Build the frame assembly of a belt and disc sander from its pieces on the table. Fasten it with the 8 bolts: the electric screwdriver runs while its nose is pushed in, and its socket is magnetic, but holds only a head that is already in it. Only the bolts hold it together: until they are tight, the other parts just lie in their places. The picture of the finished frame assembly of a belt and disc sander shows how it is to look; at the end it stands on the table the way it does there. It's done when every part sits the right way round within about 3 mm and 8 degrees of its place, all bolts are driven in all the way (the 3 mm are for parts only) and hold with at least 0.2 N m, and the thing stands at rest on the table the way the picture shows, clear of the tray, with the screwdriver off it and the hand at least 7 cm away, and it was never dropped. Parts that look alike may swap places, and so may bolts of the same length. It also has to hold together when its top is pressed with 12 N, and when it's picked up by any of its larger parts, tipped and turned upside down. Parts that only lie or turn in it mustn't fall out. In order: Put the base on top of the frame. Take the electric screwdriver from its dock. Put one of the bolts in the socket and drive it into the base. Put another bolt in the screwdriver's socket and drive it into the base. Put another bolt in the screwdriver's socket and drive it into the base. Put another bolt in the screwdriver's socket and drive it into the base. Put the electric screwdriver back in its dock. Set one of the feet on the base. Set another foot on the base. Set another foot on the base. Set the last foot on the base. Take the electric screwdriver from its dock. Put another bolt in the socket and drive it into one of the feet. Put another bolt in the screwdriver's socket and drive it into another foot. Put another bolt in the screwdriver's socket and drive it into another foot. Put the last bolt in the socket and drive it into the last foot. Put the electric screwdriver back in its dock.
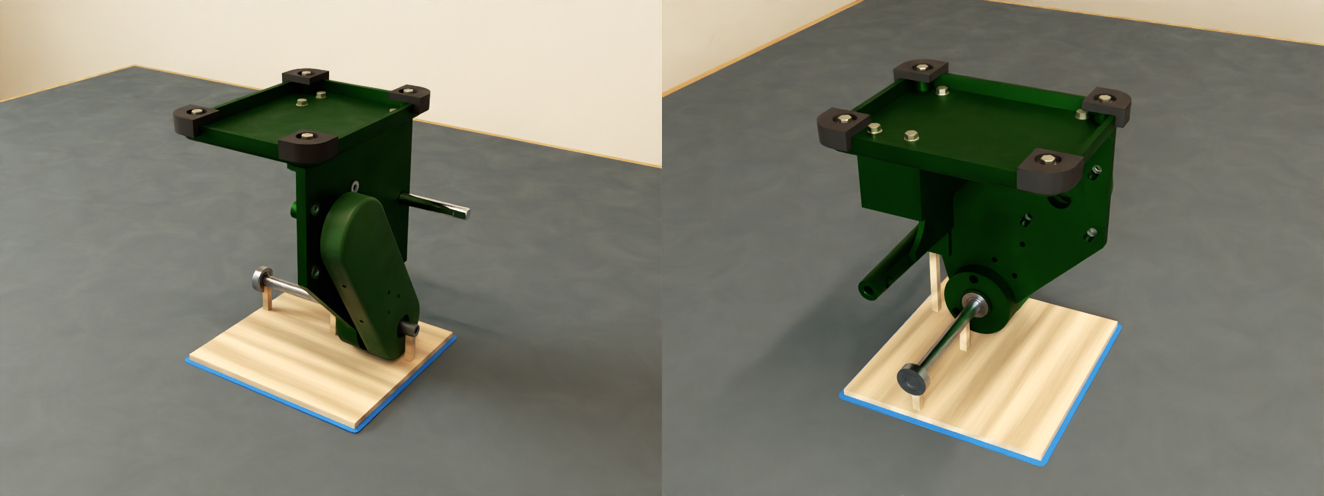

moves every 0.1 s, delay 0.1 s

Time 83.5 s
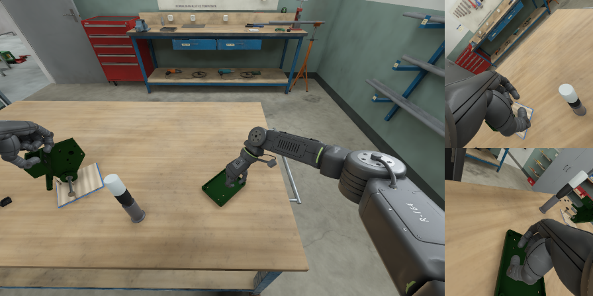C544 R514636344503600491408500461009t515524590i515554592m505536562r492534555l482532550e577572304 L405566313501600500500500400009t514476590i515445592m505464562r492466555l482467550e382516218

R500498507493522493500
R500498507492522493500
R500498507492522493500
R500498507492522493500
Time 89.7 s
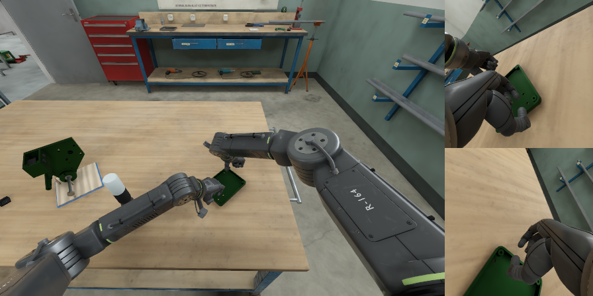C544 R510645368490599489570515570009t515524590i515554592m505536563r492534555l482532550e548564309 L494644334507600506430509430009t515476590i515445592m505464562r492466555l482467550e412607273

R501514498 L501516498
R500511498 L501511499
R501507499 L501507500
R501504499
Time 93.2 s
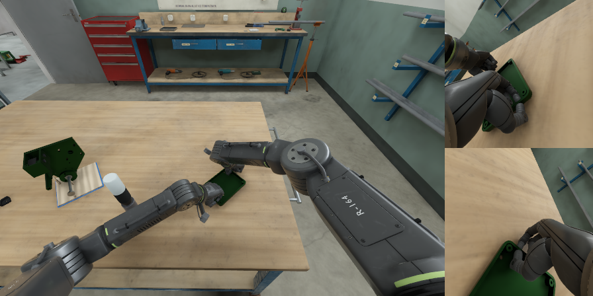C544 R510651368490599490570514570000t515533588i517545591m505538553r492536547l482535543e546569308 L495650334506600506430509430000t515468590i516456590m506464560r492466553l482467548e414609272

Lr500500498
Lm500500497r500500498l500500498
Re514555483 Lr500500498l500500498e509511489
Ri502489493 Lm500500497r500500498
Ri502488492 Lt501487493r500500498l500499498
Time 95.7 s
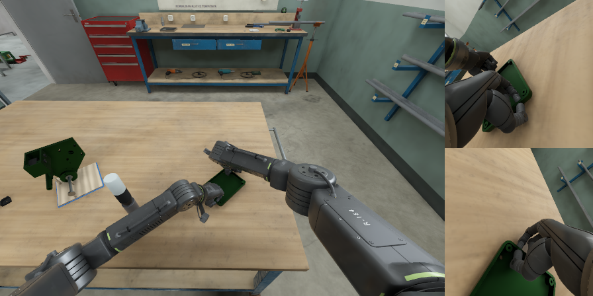C543 R509651368490599490570514570000t515534588i516545591m505538553r492536547l482535543e550583304 L495650334506600506430509430000t515468590i516456590m506463553r492464547l482465543e416612270

hold
hold
Ri501491494
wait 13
Rt502511494
hold
hold
hold
R503501499 L500501499
R503499500 L500499499
R502495500e501494503 L500496499
R502491500 L500491499
R502485500e504485506 L500485499t501488492
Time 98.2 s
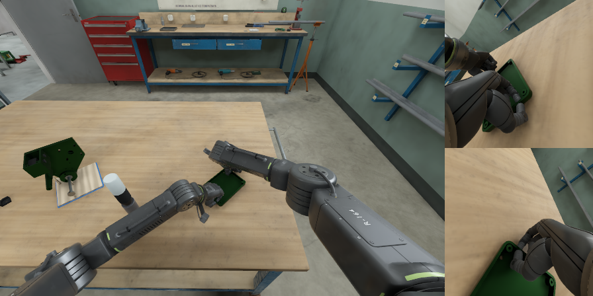C544 R510651368490599490570514570000t515534588i516545591m505538553r492536547l482535543e550582304 L494650334506600506430509430000t515468591i516455591m506463553r492464547l482465543e416612270

R502478500500502501500 L499479500500502500500i502511493
R502473502500504501500t502512493i502489493e501478507 L497474503500503500500
R502470505500506500500e496475507 L494472507500506500500
R503470508500507500500e491474507 L493473512500507500500
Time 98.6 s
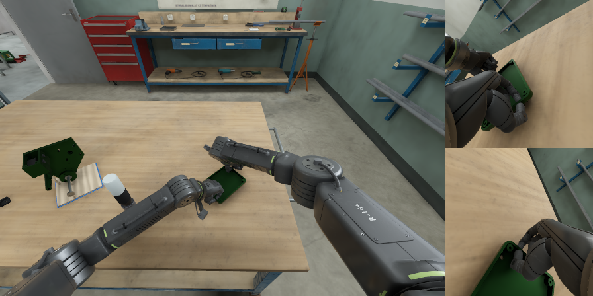C544 R510645368489599490572514568000t515534589i516545592m505538553r492536547l482535543e552575306 L494643334506600506428509431000t515467591i517455591m506463553r492464547l482465543e414609272

R502473510500508500500e487477506 L492475515500509500500
R502479509500508500500 L493480514500508500500
R502486506
R501492502
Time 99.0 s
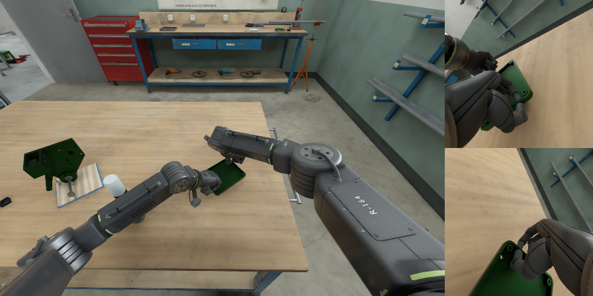C544 R510638371489599491577514562000t515534589i516545592m505538553r492536547l482535543e549570307 L491637339507600505422508438000t515467591i517455591m506463553r492464547l482465543e412605277

hold
hold
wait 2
R501496499 L500497499
R501492499e497492501 L500493498
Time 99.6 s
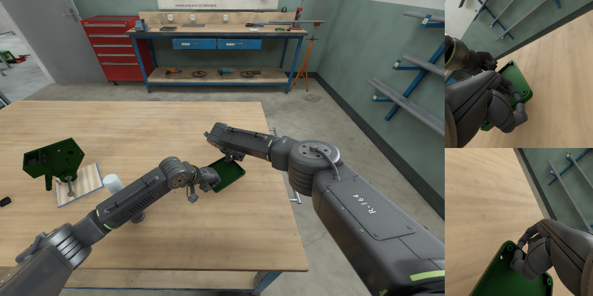C544 R510637372489599491578514561000t515534589i516545592m505538553r492536547l482535543e548569307 L491636340507600505421508439000t515467591i517455591m506463553r492464547l482465543e412604277

R501486499e497486501 L500487498e500489500
R501479499e497480500 L501480498i502511492e501481500
R501473499e497475500 L501473498e501474500
R502467498e497469500 L501467498e501468500
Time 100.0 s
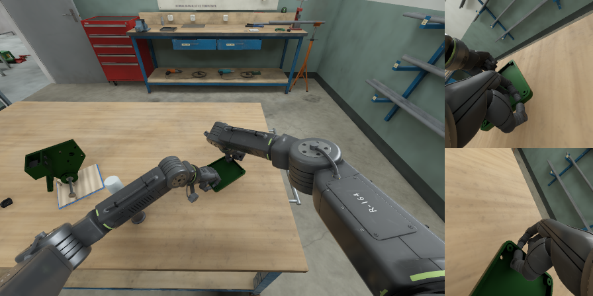C544 R507632370489599491578514561000t515534589i517545592m505538553r492536547l482535543e545563306 L488631338507600505422509439000t514467591i516455591m506463553r492464547l482465543e409599275

R501462498e498464500 L500462498e500463500
R501458498e498460499 L500458498e500458500
R501454499e497457499 L500455499t502488493e501454499
R501452499e496455498 L500453499e503451497
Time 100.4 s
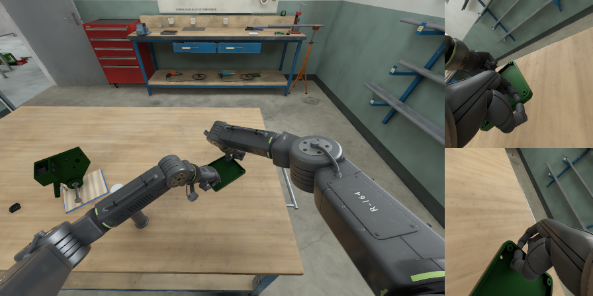C543 R507633371489599491578514561000t515534589i517545592m505538553r492536547l482535543e546562308 L488631339507600505421509439000t514467591i516455591m506463553r492464547l482465543e408600278

R502452499e496455497 L500453499e504449495
R502453498e495456496 L501454498e506447493
R502455498e495458495 L501456498e507447490
R502458498e494462495 L501459498e509449488
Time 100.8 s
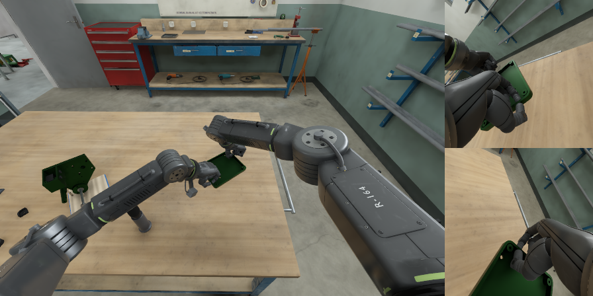C544 R509626372489599491578514561000t515534589i517545592m505538553r492536547l482535543e548556309 L489625340507600505422509439000t514467591i516455591m506463553r492464547l482465543e409595280

R501463499e493468494 L500464498e510452486
R501469499e493474494 L500470498e511457484
R501475499e493480494 L500476499e511463484
R502483498e494487494 L501484499e511471484
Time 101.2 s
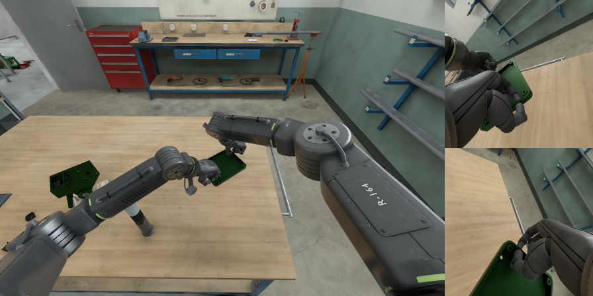C544 R511627375489599491577514562000t515534589i517545592m505538553r492536547l482535543e550558312 L492626343507600505422509438000t514467591i516455591m506463553r492464547l482465543e412597282

R502490498e495494494 L501491498t503489493e511479485
Re495499494 Le509486487
hold
Lt502489493
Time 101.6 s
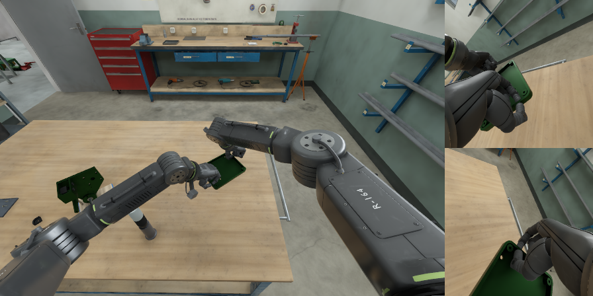C544 R510633375489599491578514561000t515534589i517545592m505538553r492536547l482535543e548565311 L491632343507600505421508439000t514467591i516455591m506463553r492464547l482465543e412601280

hold
hold
hold
hold
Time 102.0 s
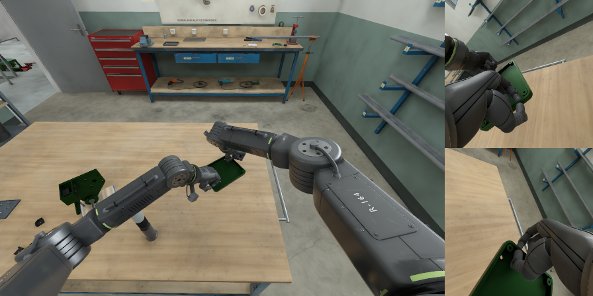C543 R506636374489599491578514560000t515534589i517545592m505538553r492536547l482535543e544568309 L487635342507600505421508439000t514467591i516455591m506463553r492464547l482465543e408604279

B500504500
Li503512491 B500510500
B500517500
B500523500
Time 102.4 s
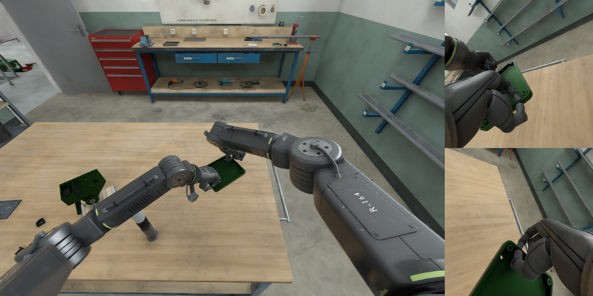C543 R505636374489599491578514560000t515534589i517545592m505538553r492536547l482535543e540568309 L485634342506600505421508439000t514467591i516455591m506463553r492464547l482465543e404604279

B500529500
B500534500
Ri501490493 B500539500
B500544500
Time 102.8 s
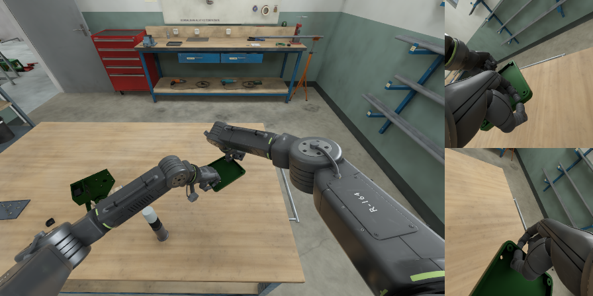C544 R507637372489599491578514561000t515534589i517545592m505538553r492536547l482535543e545568307 L487635339507600505422508438000t514467591i516455591m506463553r492464547l482465543e409605276

B500549500
B500553501
B500557501
B500560500
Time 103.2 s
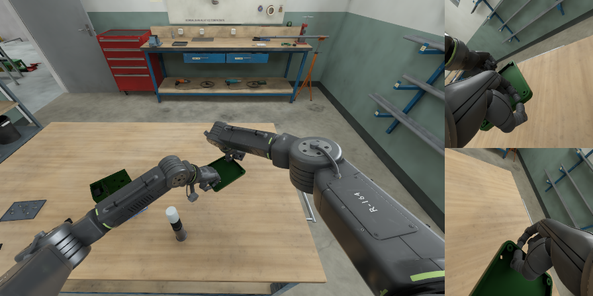C544 R503639373489599491578514561000t515534589i517545592m505538553r492536547l482535543e537570308 L483637341507600505421508439000t514467591i516455591m506463553r492464547l482465543e400607278

B500562500
B500564500
B500565500
B500566500
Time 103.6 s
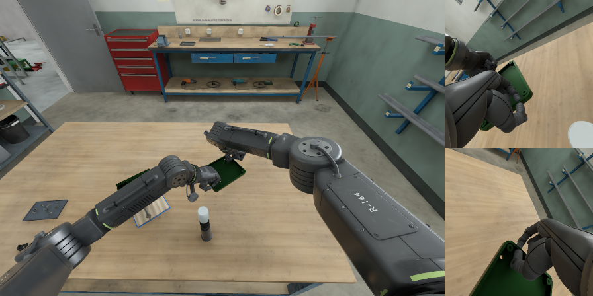C544 R502639373489599491578514560000t515534589i517545592m505538553r492536547l482535543e536570308 L483637341507600505421508439000t514467591i516455591m506463553r492464547l482465543e400607278

B500566501
B500565501
B500564500
B500562500
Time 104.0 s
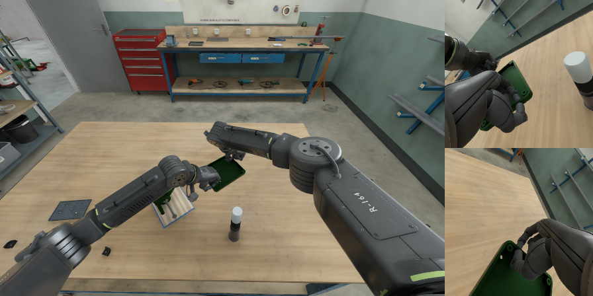C544 R502634374489599491579514559000t515534589i517545592m505538553r492536547l482535543e535565309 L481632342507600505420509440000t514467591i516455591m506463553r492464547l482465543e398602281

B500559500
B500556500
Rt503512493i501490494 B500553500
B500549500
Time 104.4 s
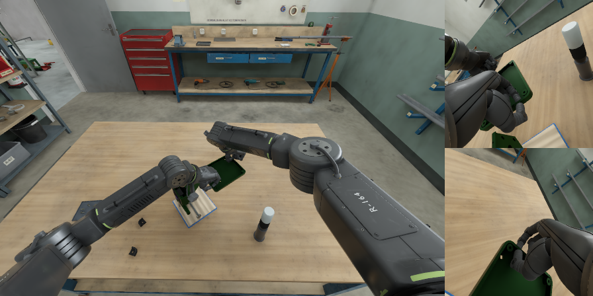C544 R503636374489599491578514561000t515534589i517545592m505538553r492536547l482535543e538568310 L483635342507600505421509439000t514467591i516455591m506463553r492464547l482465543e402604279

Lt502489494 B500545500
Rt503513492 B500540501
B500534501
B500528500
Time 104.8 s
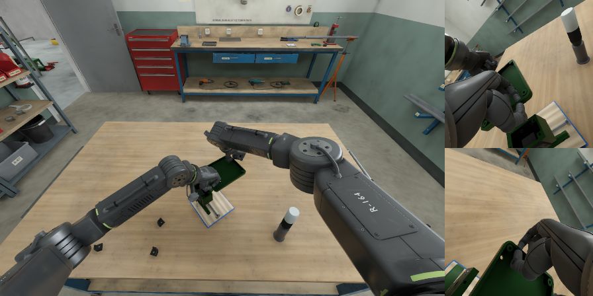C544 R506639371489599491578514561000t515534589i515546592m505538553r492536547l482535543e544570307 L487637339507600505422509438000t514467591i516455591m506463553r492464547l482465543e408607276

Rt502512492 B500523500
B500517500
B500510500
hold
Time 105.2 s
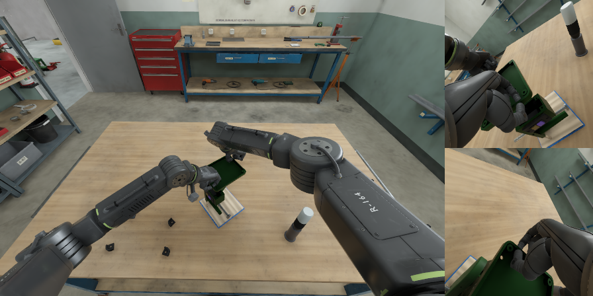C544 R510643370489599491578514561000t515534589i515546592m505538553r492536547l482535543e548575306 L491642338507600505421509439000t514467591i516455591m506463553r492464547l482465543e412611275

hold
Lt502490494
hold
hold
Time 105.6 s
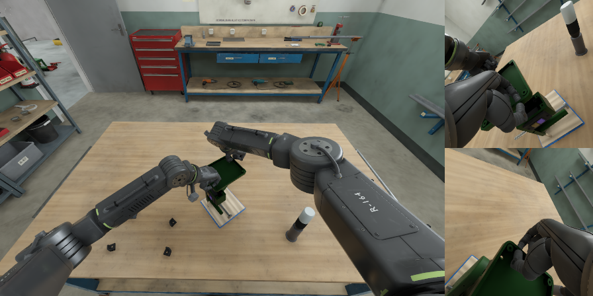C544 R511643370489599491578514561000t515534589i515546592m505538553r492536547l482535543e549575306 L492642338507600505421508439000t514467591i516455591m506463553r492464547l482465543e413611275

hold
hold
Li503512490
hold
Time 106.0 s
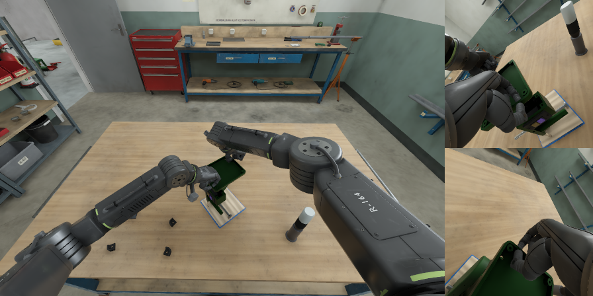C544 R511643370489599491578514561000t515534589i516546592m505538553r492536547l482535543e549575306 L491642338507600505421509439000t514467591i516455591m506463553r492464547l482465543e413611275

hold
hold
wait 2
R501498498
hold
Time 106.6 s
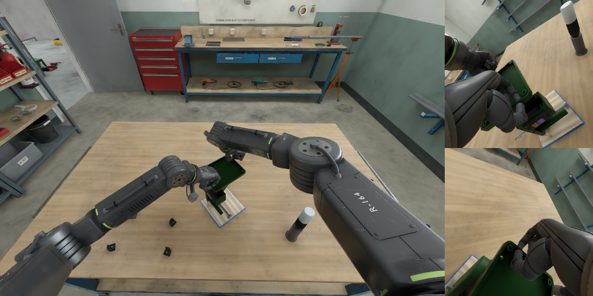C544 R511643370489599491578514561000t515534589i516546592m505538553r492536547l482535543e549575306 L491642338507600505421508439000t515467591i516455591m506463553r492464547l482465543e413611275

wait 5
R502498497
R503500494 L502501494
R505503490500501500500e506498501 L504504490
R505506488 L505507487500501500500
R505508487e505498501 L504509487
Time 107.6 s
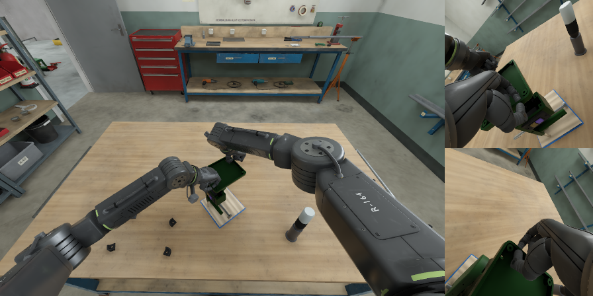C544 R512644369489599491578514561000t515534589i516546592m505538553r492536547l482535543e551574306 L492643336507600505421508439000t515467591i516455591m506463553r492464547l482465543e413612274

R505511489 L503511489
R504513491e498501500 L502513492
R502513494 L502514495
R501512497e491502499 L501513497
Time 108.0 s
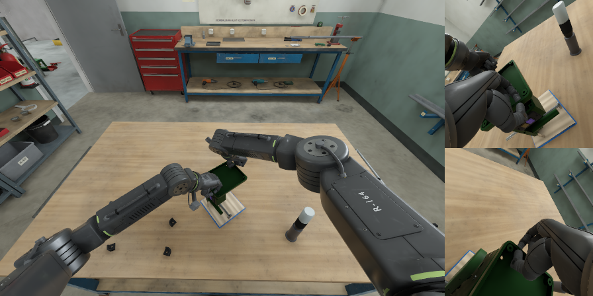C543 R513644367489599492579514559000t515535589i516546592m505538553r492536547l482535543e551570307 L493643335507600505420508441000t515467591i516455591m506463553r492464547l482465543e412609274

R500510498 L500511498
R500508498 L500509498i503512491
R501504498e494501500
hold
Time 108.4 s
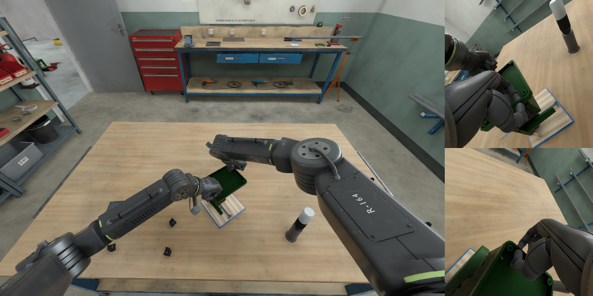C544 R512653365489599491578514560000t515535589i516546592m505538553r492536547l482535543e550576306 L493652333507600505421508439000t515467591i516455590m506463553r492464547l482465543e413615271

hold
hold
hold
hold
hold
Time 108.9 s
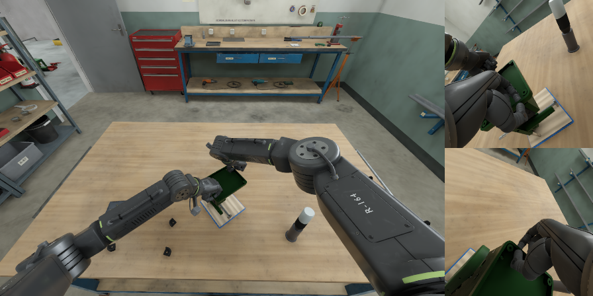C544 R513654365489599491578514560000t515535589i516546592m505538553r492536547l482535543e550575306 L493652333507600505421508439000t515467591i516455590m506463553r492464547l482465543e413615271

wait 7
L501499499
R502499498499501499500 L501500498500500499500
R502500498499501498500 L501502498499501498500
R502502498498500497500 L501503498498501497500
R502502498498500497500 L501503498498500496500
R502502498498500497500t502512492 L501503499
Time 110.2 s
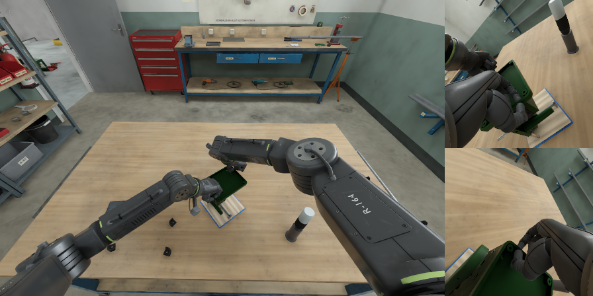C544 R513654365492599490579513560000t515534589i516546592m505538553r492536547l482535543e548576306 L493653333509600503421509440000t515467591i516455590m506463553r492464547l482465543e413615270

R502502498499500497500 L501503499499500497500
R501502499e493511497 L500503499
R501502499 L500502498
L500501498
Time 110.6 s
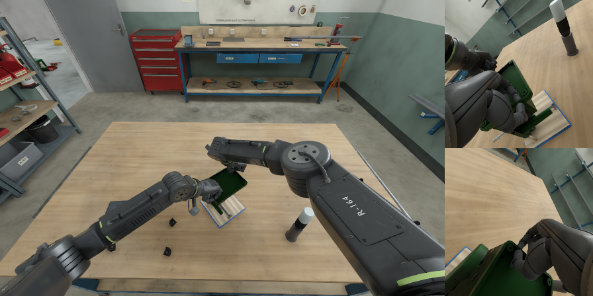C544 R513656365495599489579511560000t515535589i516546592m505538553r492536547l482535543e546579305 L494655333513599502421511440000t515468591i516456590m506463553r492464547l482465543e413616270

R502500498 L500501498
hold
hold
hold
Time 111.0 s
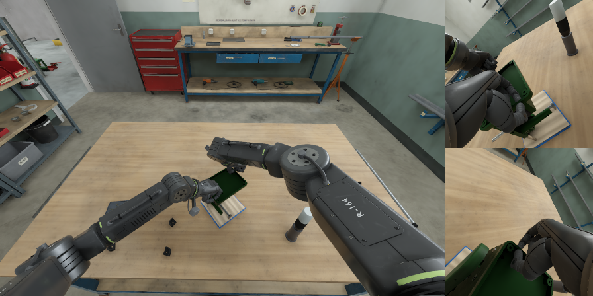C544 R513656365495599489579511560000t515535589i516546592m505538553r492536547l482535543e546579305 L493655333513599502421511440000t515468591i516455590m506463553r492464547l482465543e413616270

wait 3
Rt501509494i502491495 L501499498t501494497i502508495
Rt501507495i502493496 Lt500499499i500502499
Rt500506496i501495497 Lt500501500i500499500
R501497498t500505497i500496498 Lt500502500i500498500
R501497498t500505497i499497498 Lt500502500i500498500
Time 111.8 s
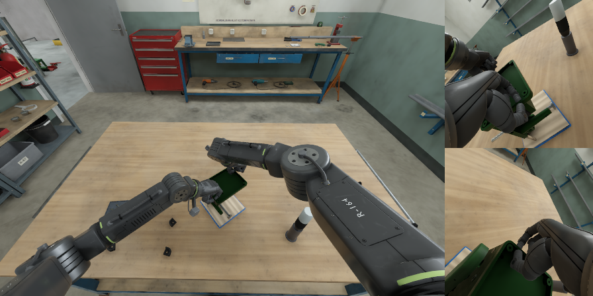C544 R513656365495599489579511560000t515534589i517545592m505538553r492536547l482535543e546579305 L494655333513599502421511440000t515468591i516455591m506463553r492464547l482465543e413616270

Rt500504497 L500499499t500502500i500498500
Rt501503498
Ri501497498m500500501 Li499498500m500501503r500500501l500501502
Rr500500501 Lt500503499i499496500m500500505r500500503l500501504
Rl500500501 L501499499t500505499i499494500m500500505r500503504
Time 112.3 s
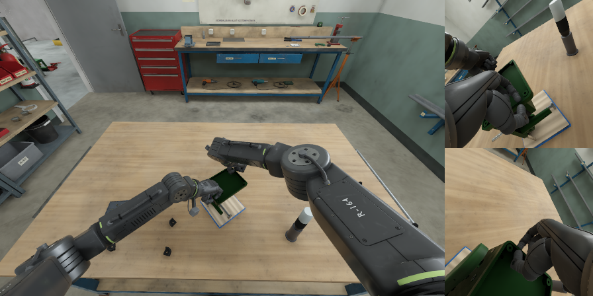C543 R514652366495599489580511559000t515534589i515547593m505538553r492536547l482535543e546575306 L493651335513599502420511441001t514471591i516452591m506463553r492464547l482466543e412611272

Rt500503498m500499501 Lt500505500m500500505r500502505
Rt500502500i500495497m500499501r500499501l500499501 Li499496500m500500505r500501505l500501504
Lr500500504
Rm500500501
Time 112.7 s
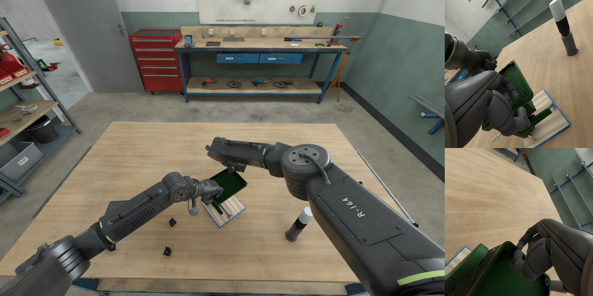C543 R514652366495599489580511559000t515534589i515546592m506537554r492536548l482535544e546575306 L493651335513599502420511441009t514476591i515446591m506463561r492466553l482467548e412611273

Ri501496498
L501498498
Rl500500501 Lt500495500i500504501m499500501
hold
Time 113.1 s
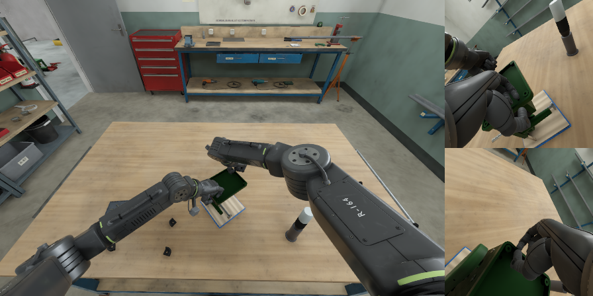C543 R514652366495599489580511559000t515534590i516546592m505537555r492535549l482534544e546575306 L493651335513599502420511441009t514476591i515445591m506463562r492466555l482467550e412611272

Li500505500
L500499499t500499499i500502499m500500499
Lt500499498i500502498m500500497r500500498l501500498
Lt500499498i500502498
Lt500498499m500500497r500500497
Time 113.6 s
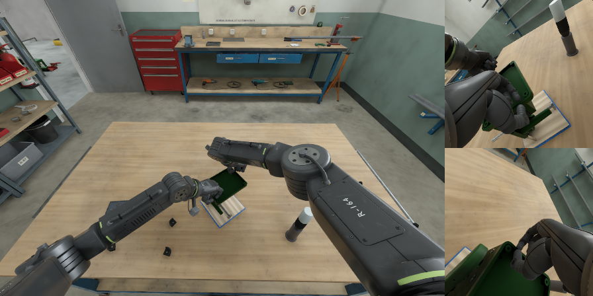C543 R514652366495599489580511559000t515534590i516546592m505537555r492535549l482534545e546575306 L493651335513599502420511441002t514471589i515450591m505463560r492466554l482467549e412611273

Rt500502498 Lm500500497l500500498
Li500501500r500500498l500500498
Rm500500501 Lm500500498r500500498
Lt500499500i500501500r500499498l500499499
Li500501500l500499499
Lt500498500i500501500m500500499
Li500501500l500499499
Li500501500
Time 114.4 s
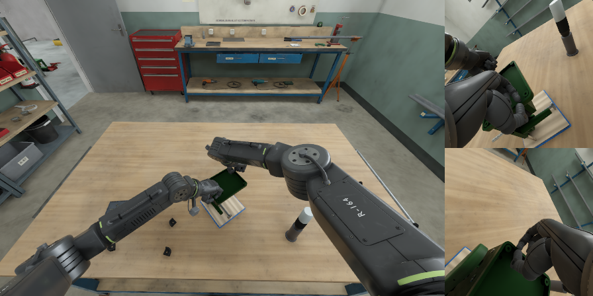C543 R514652366495599489580511559000t515534589i516546592m505537556r492535549l482534545e546575306 L493651335513599502420511441000t514468589i516453590m505463556r492465550l482466545e412611272

Li500501500
Rt500503499 Lt500498500i500501500
Li500501500
Ri500497499 Li500501500
Li500501500
R501501498t500501499i500498499 L501499499
Rt500500499i500499500 Li500501500
Rt500499500i500501500 Lt500498499
Rt500498500 Li500502500
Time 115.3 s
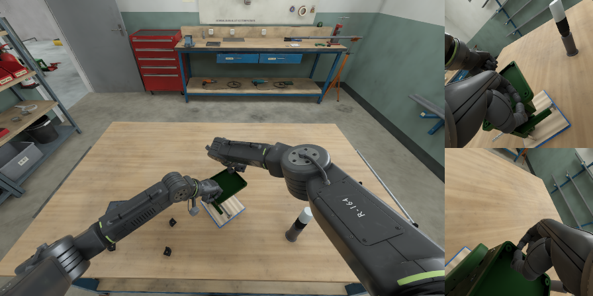C543 R514652366495599489580511559000t515534589i515547593m505537556r492535549l482534545e546575306 L493650335513599502420511441000t514468590i516454590m505463556r492465550l482466545e412611273

Rt500497500i500502499
R501499499i500503499
Rm500500501r500500501l500500501 Lt500497499
Rt500498501m500499504r500499504l500499503
